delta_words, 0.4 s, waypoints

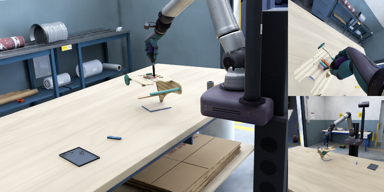R 22 338 1860, 1 100 1, -60 0 80, 26, tips 16 25 124, 20 66 125, 4 65 125, -12 61 122, -28 62 109. Base. Camera 622, -2 28 96, 100 6 0

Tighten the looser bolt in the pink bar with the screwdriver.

R right 1 up 3 cw 1 close 15t502535487i500480493m501489495r500500500l500500500 B500500500
